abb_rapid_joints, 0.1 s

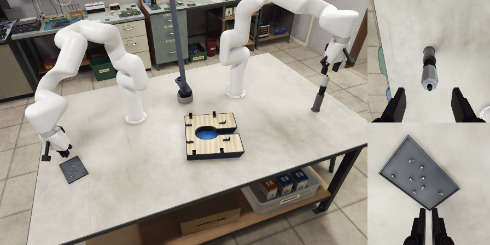R joints -50 11 -3 124 -4 51 -25, 325 -697 107, -11 5 -99, -43 -90 0, 8. L joints 0 0 -46 110 0 69 -45, 396 670 265, 0 0 -100, 1 -100 0, 62. Camera 1276 -384 923, -74 21 -64, 32 95 -6
T_ROB_R: MoveAbsJ [-50.0,10.7,-3.1,124.1,-3.6,51.3,-24.8], vmax, fine, tool0;
T_ROB_R: g_MoveTo 8.2;
T_ROB_L: MoveAbsJ [0.4,0.5,-45.8,110.5,0.2,69.1,-45.0], vmax, fine, tool0;
T_ROB_L: g_MoveTo 62.1;

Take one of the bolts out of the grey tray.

T_ROB_R: MoveAbsJ [-49.9,13.7,-2.7,122.8,-10.8,52.3,-39.2], vmax, fine, tool0;
T_ROB_R: g_MoveTo 9.1;
